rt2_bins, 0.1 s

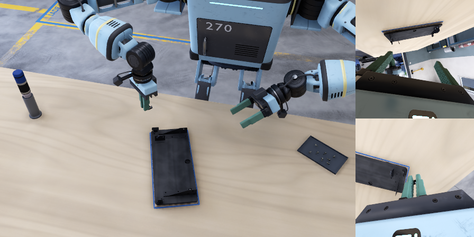R 367 -262 118, 5 1 -100, -68 -73 -5, 8. L 389 71 162, 49 -76 -43, 85 31 42, 110. Base. Camera 1185 43 959, -67 -15 -72, -23 97 1

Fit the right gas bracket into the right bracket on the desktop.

0 132 142 127 127 127 153 241 128 128 128 128 128 128 0 128 128 128
